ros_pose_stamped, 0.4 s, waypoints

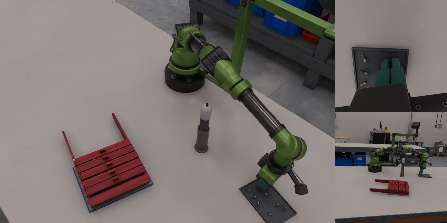R 173 531 20, -1 -14 -99, -100 -1 1, 6. Camera 744 731 910, -45 -51 -73, -75 67 0
pose: {position: {x: 0.1734, y: 0.5312, z: 0.0204}, orientation: {x: 0.707, y: -0.703, z: 0.046, w: 0.050}}
gripper: {position: 0.0061}

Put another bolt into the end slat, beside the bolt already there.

pose: {position: {x: 0.2136, y: 0.4946, z: 0.0538}, orientation: {x: 0.760, y: -0.646, z: 0.042, w: 0.061}}
gripper: {position: 0.0000}
